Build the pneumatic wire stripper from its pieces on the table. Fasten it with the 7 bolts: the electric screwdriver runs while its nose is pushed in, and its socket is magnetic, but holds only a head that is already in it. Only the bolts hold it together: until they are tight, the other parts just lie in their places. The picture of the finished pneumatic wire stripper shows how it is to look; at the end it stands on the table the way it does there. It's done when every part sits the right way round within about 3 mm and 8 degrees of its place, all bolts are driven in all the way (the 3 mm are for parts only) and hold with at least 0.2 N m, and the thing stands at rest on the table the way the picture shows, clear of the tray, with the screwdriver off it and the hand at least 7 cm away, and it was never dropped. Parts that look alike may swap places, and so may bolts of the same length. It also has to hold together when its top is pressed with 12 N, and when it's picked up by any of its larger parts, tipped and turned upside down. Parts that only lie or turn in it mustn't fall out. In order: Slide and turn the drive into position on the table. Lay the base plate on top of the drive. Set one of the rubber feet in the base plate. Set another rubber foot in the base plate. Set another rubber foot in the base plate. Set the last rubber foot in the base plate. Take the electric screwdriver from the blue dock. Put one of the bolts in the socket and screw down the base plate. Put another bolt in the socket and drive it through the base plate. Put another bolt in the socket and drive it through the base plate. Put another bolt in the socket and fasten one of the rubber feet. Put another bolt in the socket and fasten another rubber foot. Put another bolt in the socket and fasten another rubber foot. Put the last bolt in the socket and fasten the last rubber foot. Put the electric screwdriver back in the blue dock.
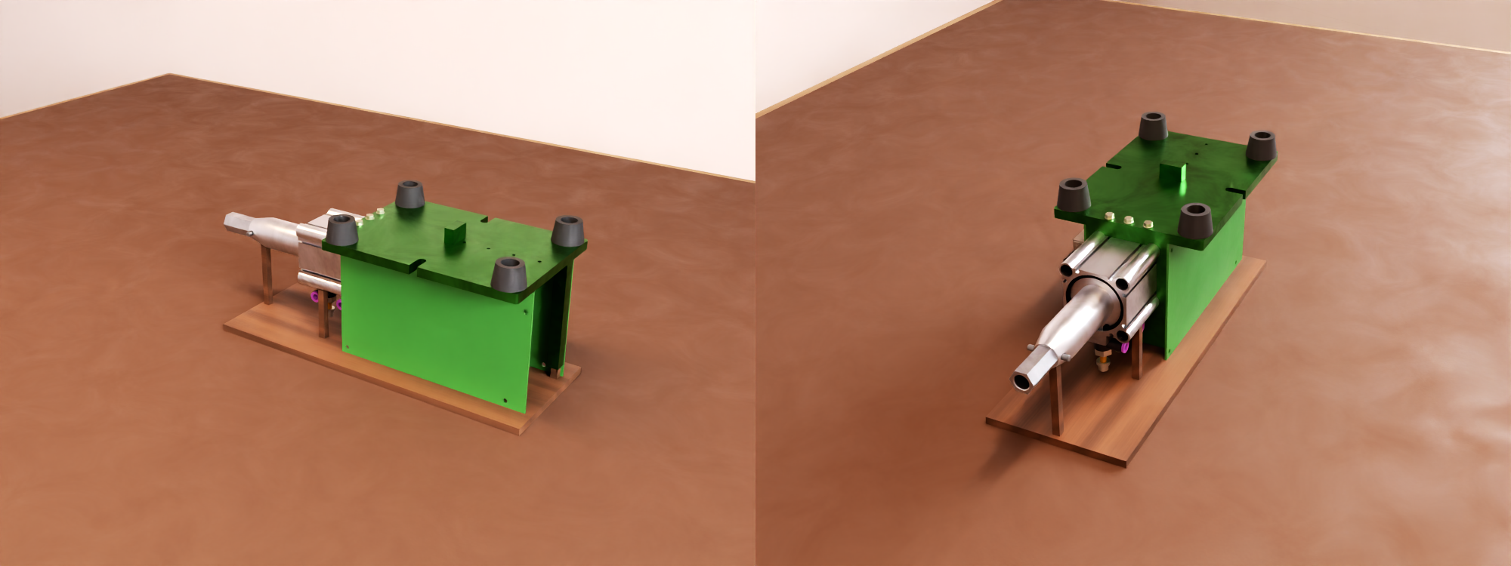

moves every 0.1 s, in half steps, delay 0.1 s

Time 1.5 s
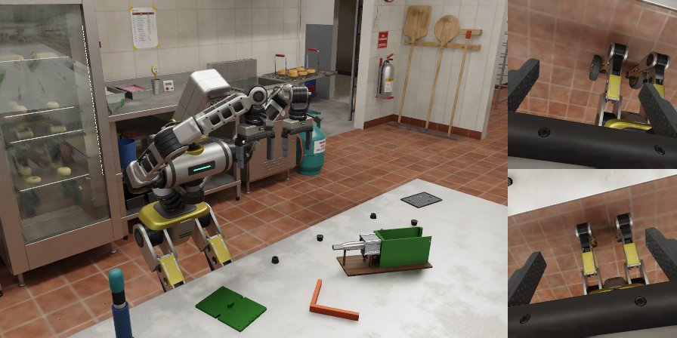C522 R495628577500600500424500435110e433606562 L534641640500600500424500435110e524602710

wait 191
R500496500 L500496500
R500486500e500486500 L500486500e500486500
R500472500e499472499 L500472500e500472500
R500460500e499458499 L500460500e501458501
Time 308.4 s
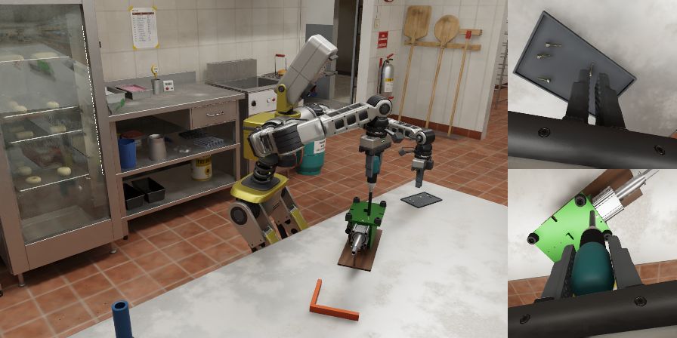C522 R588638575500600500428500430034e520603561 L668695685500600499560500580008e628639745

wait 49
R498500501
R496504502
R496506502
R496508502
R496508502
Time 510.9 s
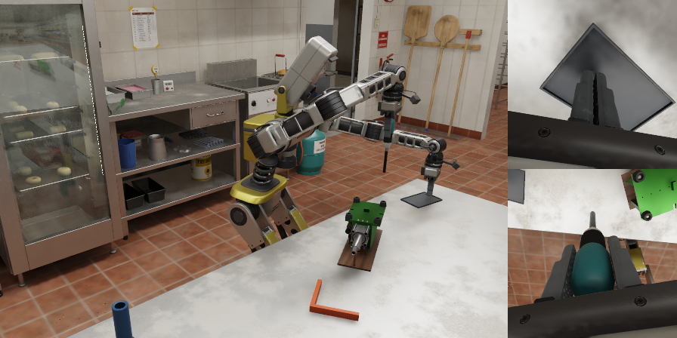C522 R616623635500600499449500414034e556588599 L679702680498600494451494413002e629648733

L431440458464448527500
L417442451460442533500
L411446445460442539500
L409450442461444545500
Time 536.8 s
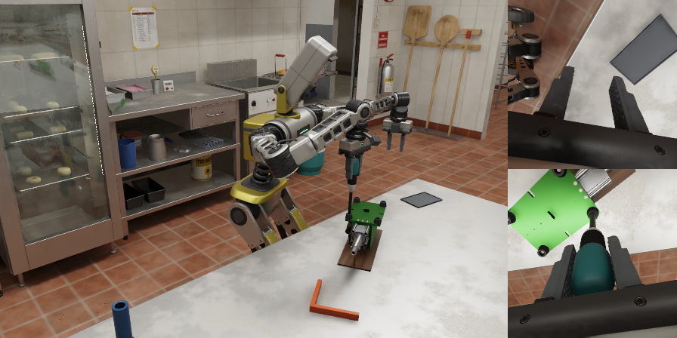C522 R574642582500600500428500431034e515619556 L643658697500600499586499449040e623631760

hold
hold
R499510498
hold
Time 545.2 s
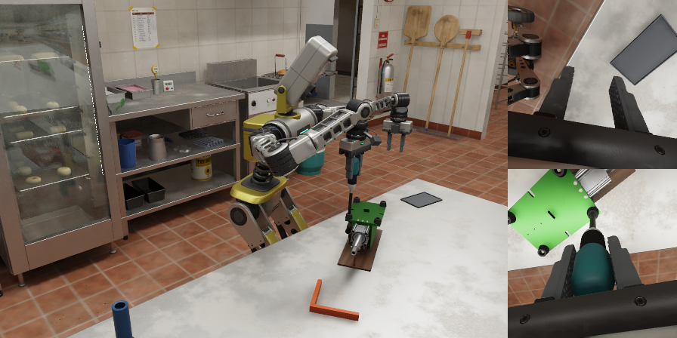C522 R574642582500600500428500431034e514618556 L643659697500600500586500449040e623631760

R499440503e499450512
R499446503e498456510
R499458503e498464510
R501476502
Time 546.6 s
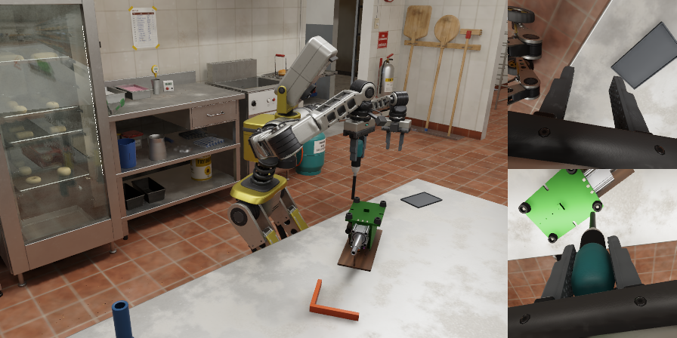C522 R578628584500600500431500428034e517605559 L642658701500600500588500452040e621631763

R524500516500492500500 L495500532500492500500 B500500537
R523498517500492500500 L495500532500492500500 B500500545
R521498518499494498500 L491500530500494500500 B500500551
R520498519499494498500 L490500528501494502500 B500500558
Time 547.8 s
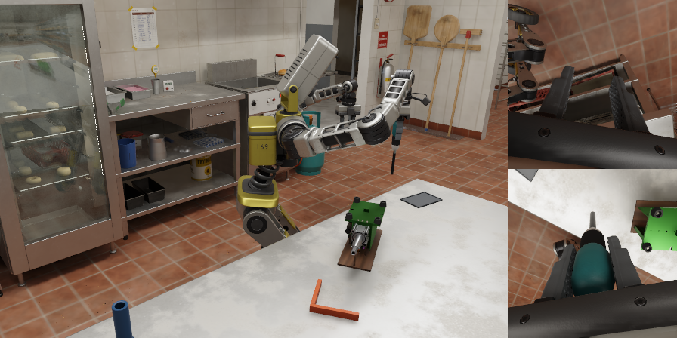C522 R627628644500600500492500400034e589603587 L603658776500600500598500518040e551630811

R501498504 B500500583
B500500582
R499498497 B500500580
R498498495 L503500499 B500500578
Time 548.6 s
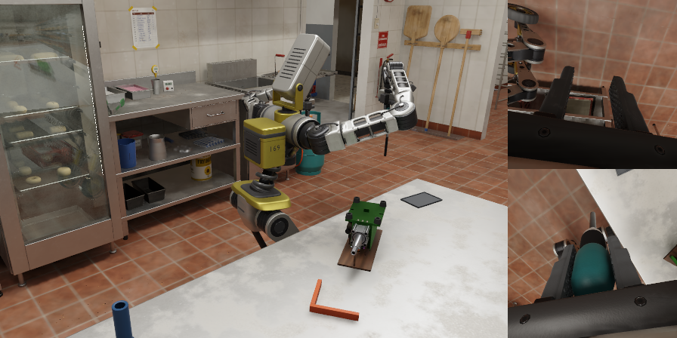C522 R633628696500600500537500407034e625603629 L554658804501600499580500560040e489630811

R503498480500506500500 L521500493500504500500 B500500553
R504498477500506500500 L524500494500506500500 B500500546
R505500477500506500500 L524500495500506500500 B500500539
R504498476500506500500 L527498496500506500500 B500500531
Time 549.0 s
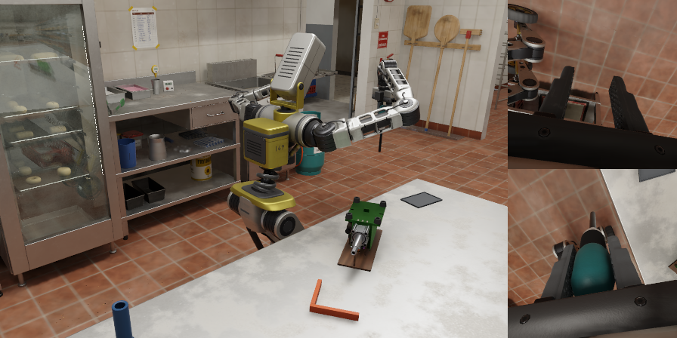C522 R631628709500600500547500412034e633603643 L539658807501600499573500569040e473630806

R505498473500506500500 L530500493501506501500 B500500523
R507498472500506500500 L531500493501508501500 B500500515
R507498472500508500500 L532500493500508500500 B500500507
R506498471500508500500 L530500495500508500500
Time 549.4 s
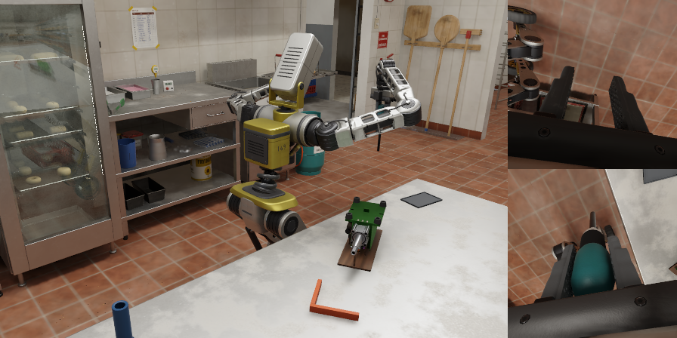C522 R630628711501600500549500413034e635604647 L538658807500600500572500569040e471631805

R505498475498506501500 L526500496500506500500
R504498483 L516500497
R500498494500502500500 L507500499
hold
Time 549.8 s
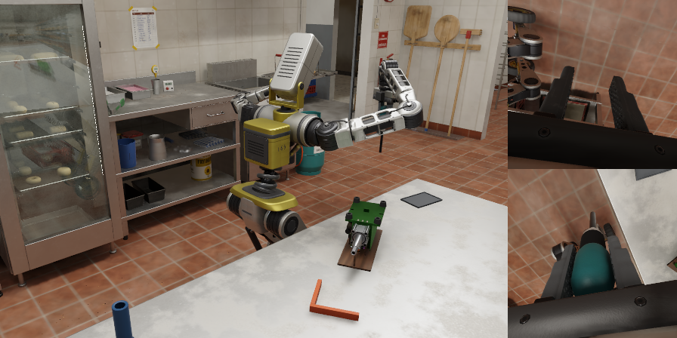C522 R631628706500600499545500411034e636605643 L543658806500600500574500567040e476631806

R502498499 L502500499
hold
L500500500500502500500
hold
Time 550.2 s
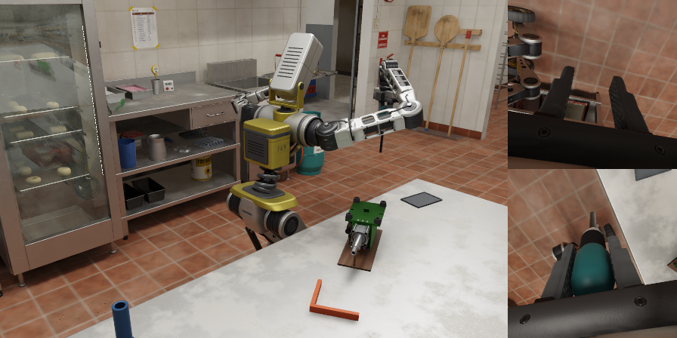C522 R631628706500600500545500411034e636606642 L543658806500600500574500567040e476631806

hold
hold
B498500500
L502500499 B490500499
R499498496 B478500497
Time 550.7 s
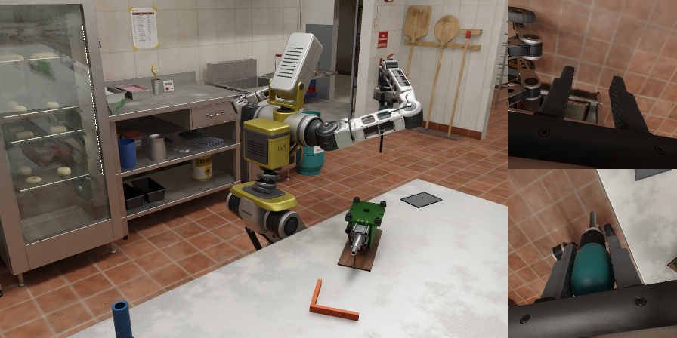C522 R631628706500600500545500411034e635606642 L543658806500600500575500566040e476631806

R498496491 L503498497 B465500494
R499496490502502499500 L505498496 B454500493
R501496492e496494490 L507498496500502500500 B445501492
R499496493500502500500 B439501491
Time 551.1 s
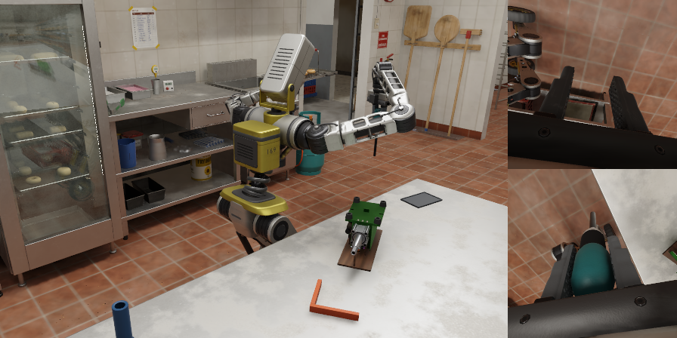C522 R620628692500600500543500410034e625606630 L534659794500600499576500565040e469631797

L501500499 B436501490
R502498496 L503500497 B436500490
B439500491
L500500500 B444500492
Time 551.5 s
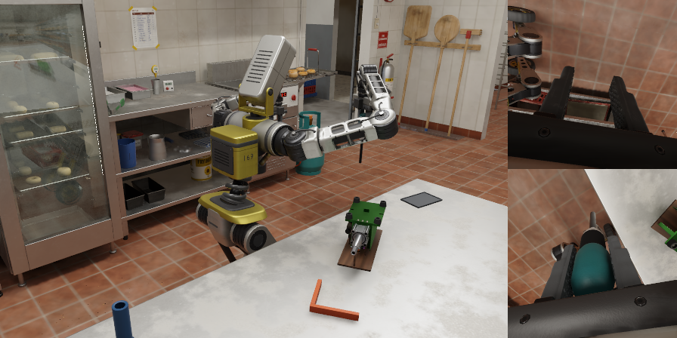C522 R599627670500600500539500408034e602605608 L517658775500600499578500562040e453631781

R499500504 L497500503 B452501493
B462501494
R499500507 L497502503 B474500496
R501500507 L496502504 B487500498
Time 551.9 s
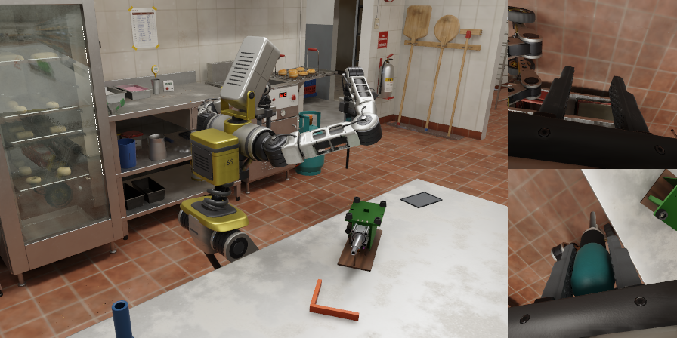C522 R584627656500600500538500407034e585605592 L504658763500600500579500561040e439631768

R503500508500498500500 L496502504500498500500
R503500508 L496502504
R500498506 L496500501
L496498499
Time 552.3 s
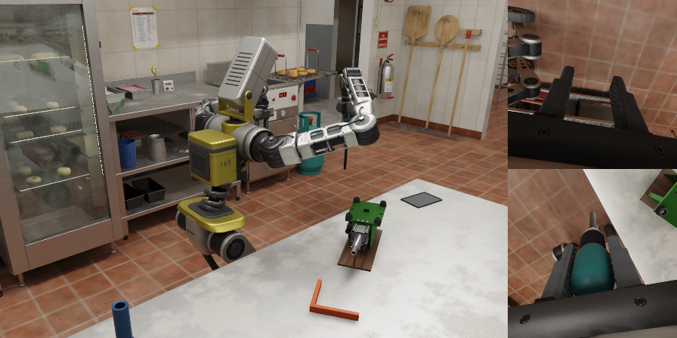C522 R583628656500600500538500408034e582605591 L502659762500600500579500561040e435631766

hold
R499498501
hold
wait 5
R500498497 L501500499 B500500496
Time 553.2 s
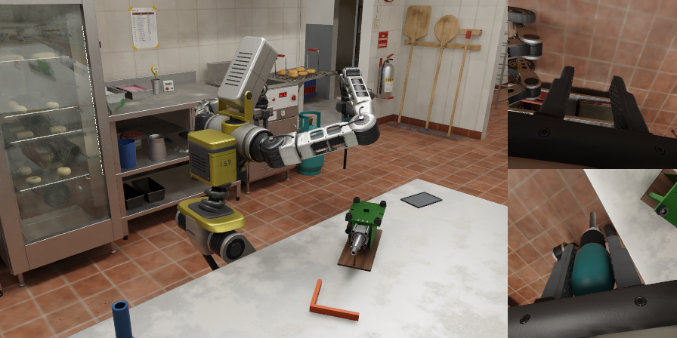C522 R583628656500600500538500408034e582605591 L502658762500600500579500561040e435631766

R501498493500502500500 L507500499500502500500 B500500490
R501498484500504500500 L516500496500504500500 B500500483
R501498479500506500500 L523500494500506500500 B500500477
R501498476500506500500 L524500492500506500500 B500500470
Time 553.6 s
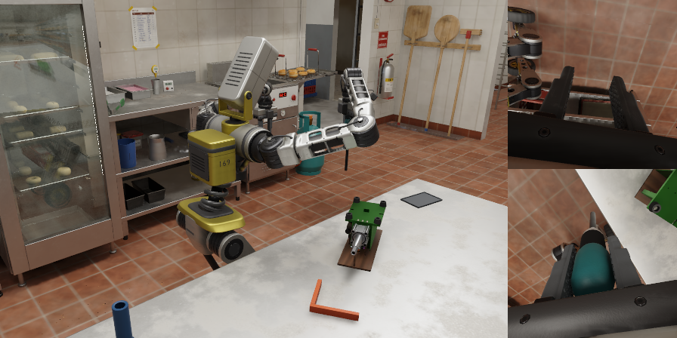C522 R583628650501600500533500406034e581605587 L508658760500600499582500557040e440631767

R503498476500506500500e490498475 L525498490500506500500 B500500464
R501498474500506500500 L525498490500506500500 B500500458
R499498476500506500500 L522500489 B500500452
R499498479500506500500e491498478 L521500489500504500500 B500500446
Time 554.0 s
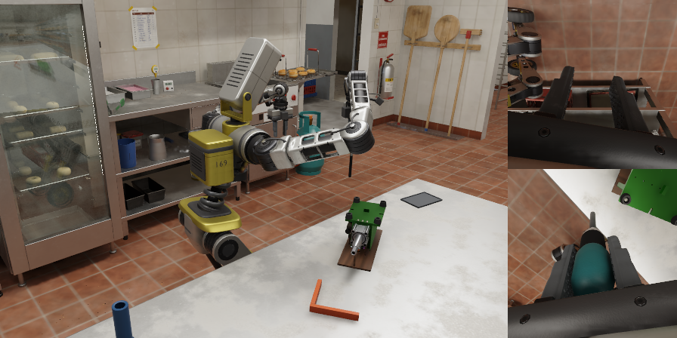C522 R583627631501600500518500402034e572605571 L527658752500600499590500543040e459632769

R498500479 L521500488500506500500 B500500441
R496500481500504500500 L518500488501506498500 B500500437
R495498481500506500500e488498484 L514502487501504498500 B500500432
R495496484 L514500490500504500500 B500500428
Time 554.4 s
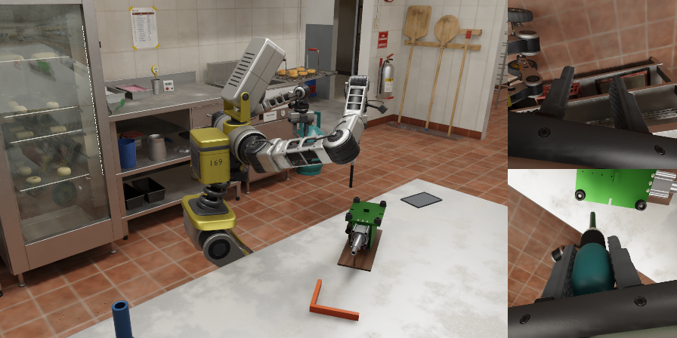C522 R579628607501600500496500400034e556606550 L549658737500600500597500523040e486631767

R493498486500504500500 L512500488500504500500 B500500425
R494498487 L511500489500504500500 B500500422
R493498489500502500500e488496492 L508500490500504500500 B500500419
R494498490500502500500 L506498491 B500500417
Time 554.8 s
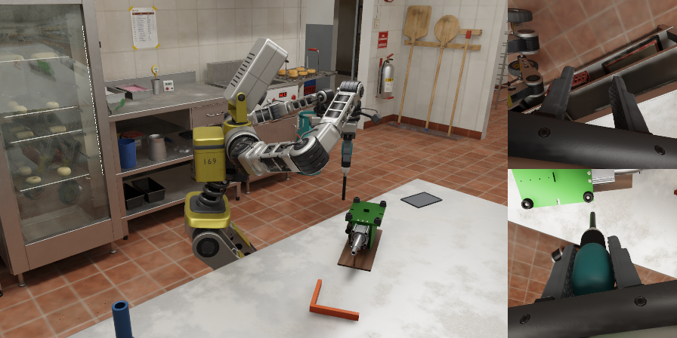C522 R566627580501600500471500404034e531606531 L571658713500600500600500497040e517631758

R495498493500502500500 L506498491500502498500 B500500416
R495498495500502500500 L503500492 B500500415
R496498496500502500500 L502500496500502500500 B500500414
R496498498 L500500498 B500500414
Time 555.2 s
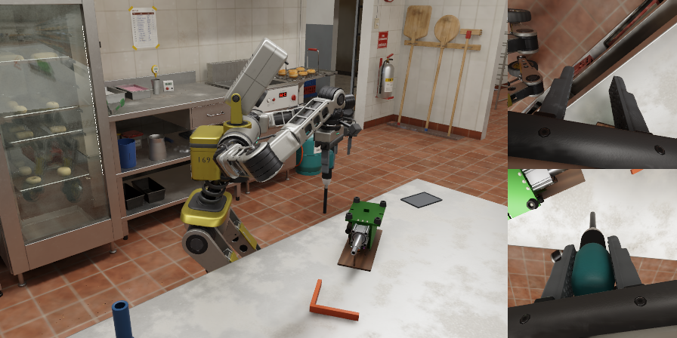C522 R546628556500600500446500416034e500606518 L587658683500600500595500470040e546631741

B500500415
R500498502 B500500416
R502498502 L499500504 B500500418
R505498503 L500500506500498500500 B500500420
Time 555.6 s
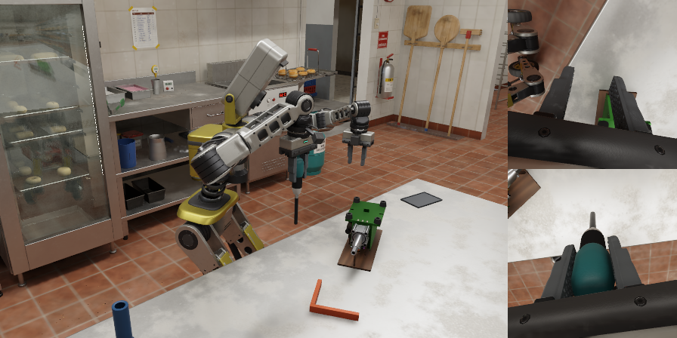C522 R522628539500600499427500432034e467606514 L593658652500600500585500447040e569631717

R508498504500498500500 L501500508 B500500423
R508498503 L500500511500498500500 B500500426
R509498505500498500500 L501500513500498500500 B500500430
R512498505500496500500 L500500513500496500500 B500500434
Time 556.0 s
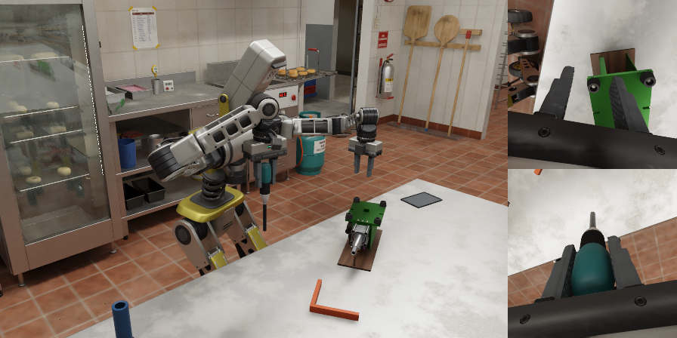C522 R499628530500600499414500450034e439605517 L593658625499600500571501430040e583631693

R514498503 L502500515 B500500438
R514498503500496500500 L504500517499496498500 B500500443
R517498503500496500500e519502496 L503500518499496498500 B500500448
R519498505500496500500 L505500519500496500500 B500500454
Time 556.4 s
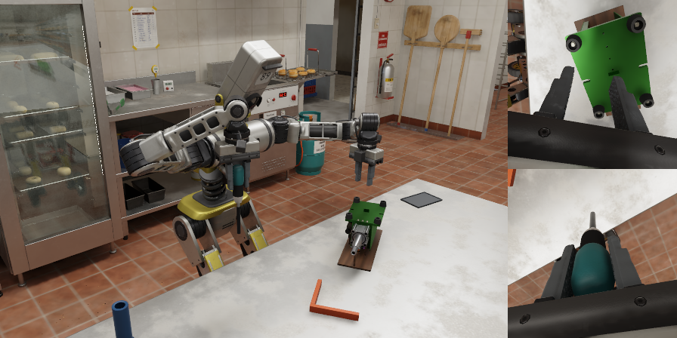C522 R481628526500600500407500463034e418605525 L589658606500600500560500420040e591631674

R521500503500494500500 L507500523500494500500 B500500460
R521498502500494500500 L508500523500494500500 B500500466
R523498503500494500500e526502492 L508500523500494500500 B500500473
R524498501500494500500 L509500522500494500500 B500500479
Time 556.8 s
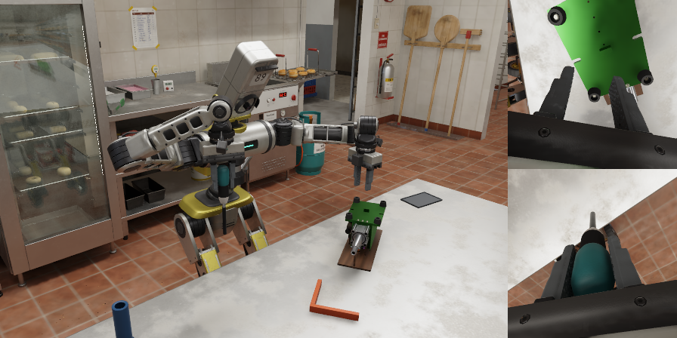C522 R472627526500600500404500471034e408605530 L586658596500600500553500415040e595632663

R524498501500494500500 L509500525500494500500 B500500486
R523498502500494500500 L508500526500494500500 B500500492
R524498503500494500500 L509500526500494500500
R523498501500496500500 L508500521499496502500
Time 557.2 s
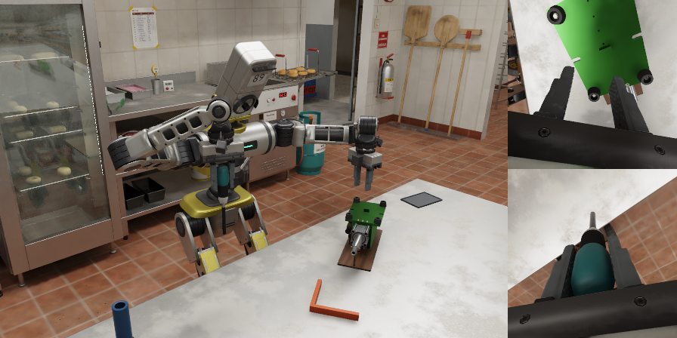C522 R473628526500600500405500470034e408605532 L586658597500600500554500416040e596632663

R516498500500496500500 L505500515499496502500
R507500501e511506494 L503500508
L500500503
hold
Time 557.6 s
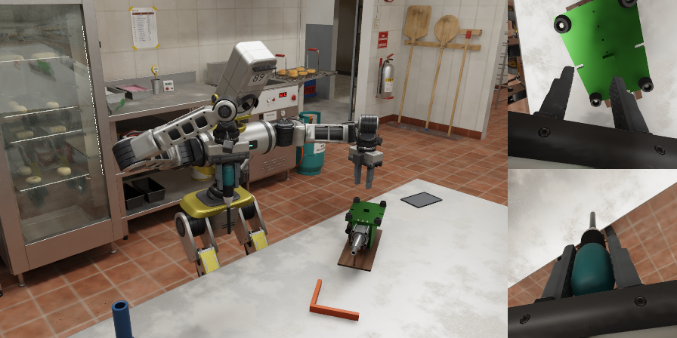C522 R476628526500600500405500467034e412604531 L587658600500600499556500417040e596631667

R500498500
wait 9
R492498493500502500500
R482498484e481490510
R465498467500506500500e464484516
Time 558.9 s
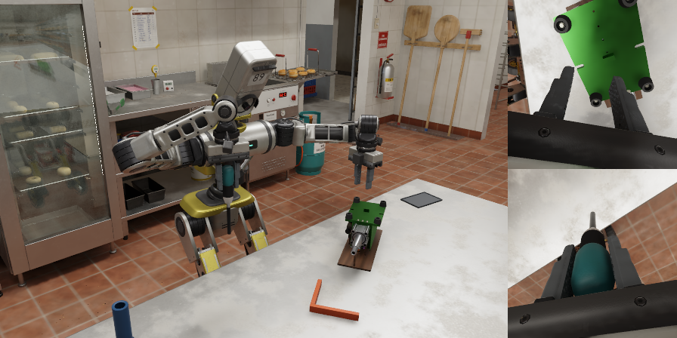C522 R476628525500600500405500468034e411605530 L587658600500600499556500417040e596631667

R452496452500510500500e456486520
R438496440500512500500e453488523
R428498434500512500500e452488524
R422496431500514500500e456488525
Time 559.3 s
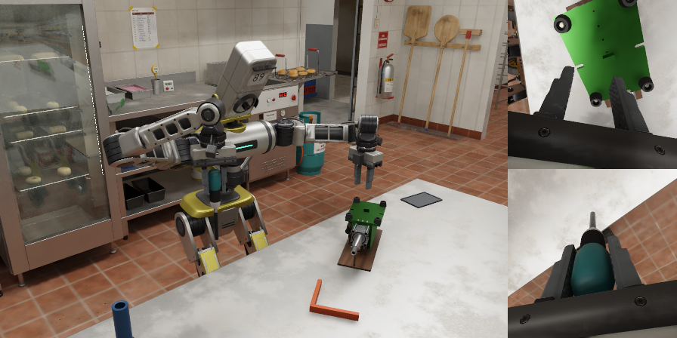C522 R466627516500600500403500474034e403602534 L587658600500600499556500417040e596631667

R422496431500514500500e465492522
R423500433500514500500
R423504433499514502500
R425504431499512502500
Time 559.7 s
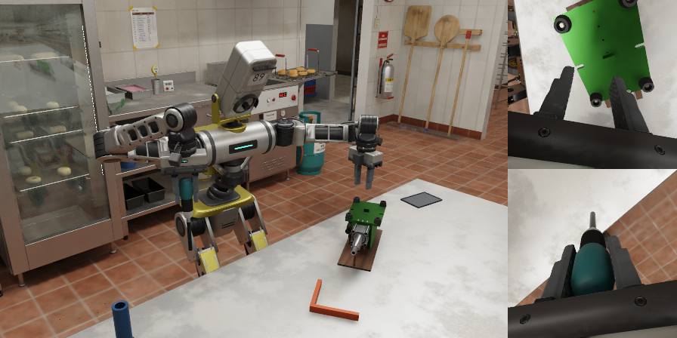C522 R449627501501600501401501484034e395601539 L587658600500600499556500417040e596631667

R427502428499512502500e499502502
R427504428499514502500
R427506428499514502500
R425512431502514501500
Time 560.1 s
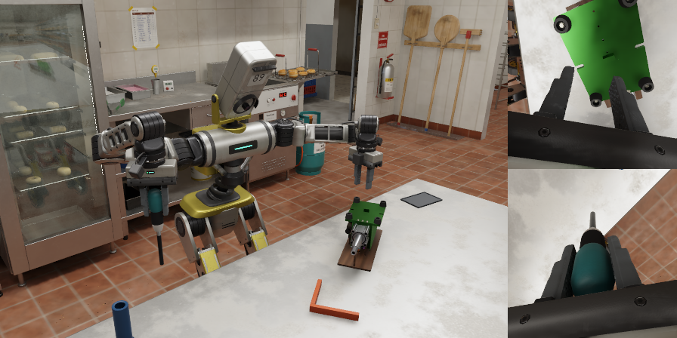C522 R433628486501600500400501494034e394603539 L587658600500600499556500417040e596632667

R428516434502514501500
R437520442499512502500
R450524451499510502500
R467522468499508502500
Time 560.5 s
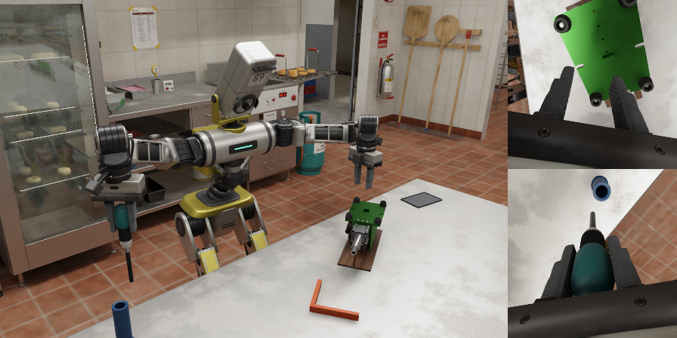C522 R418632472501600501400501504034e399603536 L587658600500600499556500417040e596631667

R482516481499506502500
R494508492
hold
R503498500
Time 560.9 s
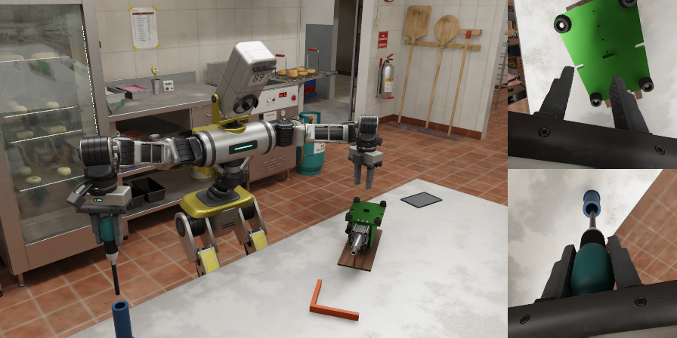C522 R412636467500600501400500508034e401604534 L587658600500600499556500417040e596631667

hold
hold
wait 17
R500502500
R500508500
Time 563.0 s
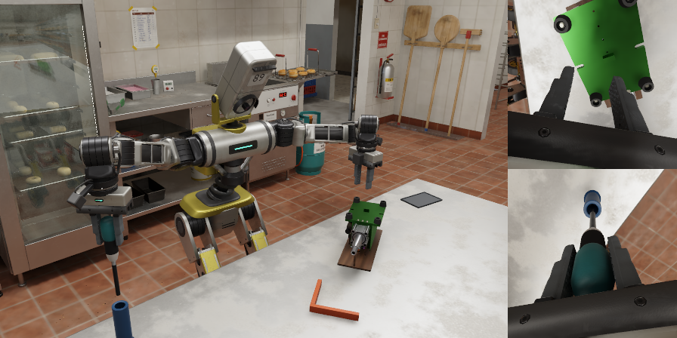C522 R413636467500600501400500508034e401604534 L587658600500600499556500417040e596631667

R500524503
R500540503
R500558503
R502570501e469524508
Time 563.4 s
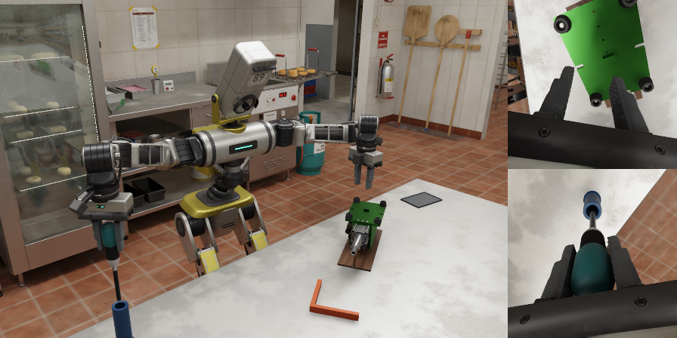C522 R413641467500600501400500508034e398607535 L587658600500600499556500417040e596631667

R502574501
R502570501
R500562503
R502552501
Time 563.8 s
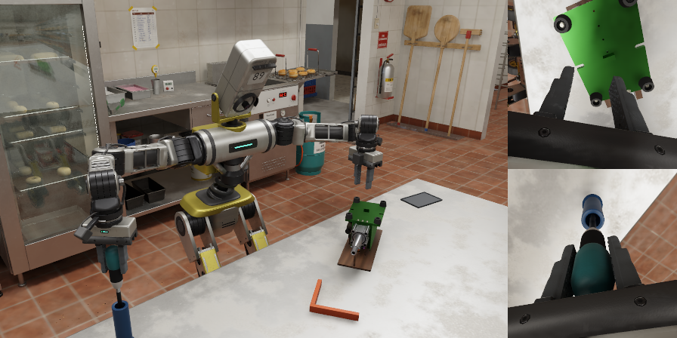C522 R413657468500600501400500508034e393613536 L587658600500600499556500417040e595631667

R500542503
R499534502
R497524500
R499514502
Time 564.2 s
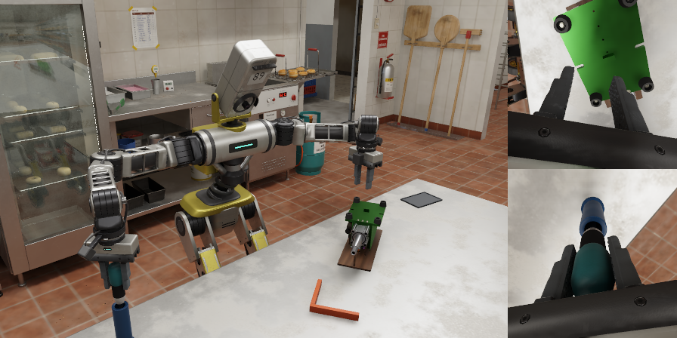C522 R413667468500600501400500508034e391616536 L587658600500600499556500417040e596631667

R500504500
R500500500
hold
hold
hold
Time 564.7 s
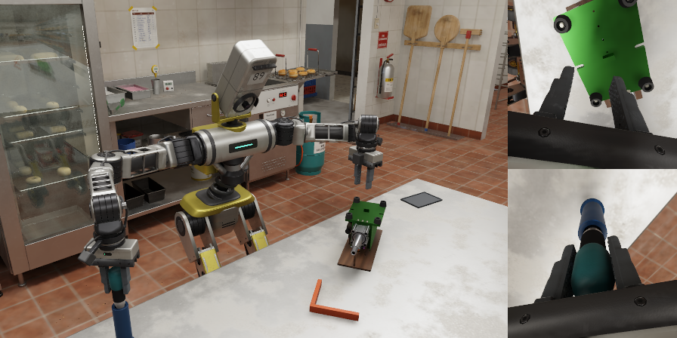C522 R413669468500600501400500508034e391617536 L587658600500600499556500417040e596631667

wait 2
R500500500
R500502500
R500504500
R500504500
R502504501
